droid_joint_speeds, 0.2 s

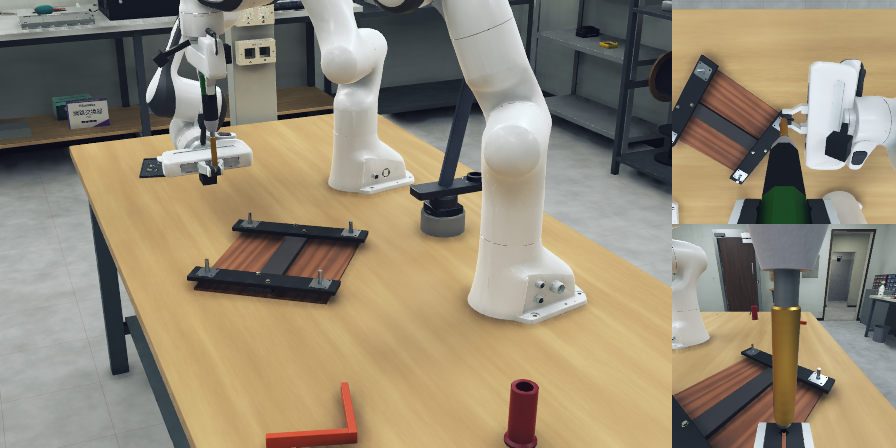R joints -44 30 44 140 78 68 20, 478 -162 157, 0 100 -7, 100 0 0, 3. L joints 38 21 15 88 -6 72 54, 483 -154 347, -1 1 -100, 0 -100 -1, 30. Camera 908 1616 789, -34 -86 -39, -93 38 -1

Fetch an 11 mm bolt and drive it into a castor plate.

[0.00, -0.04, 0.00, 0.01, 0.00, -0.02, 0.01, 1.00, 0.00, 0.00, 0.00, 0.00, 0.00, 0.00, 0.00, 1.00]
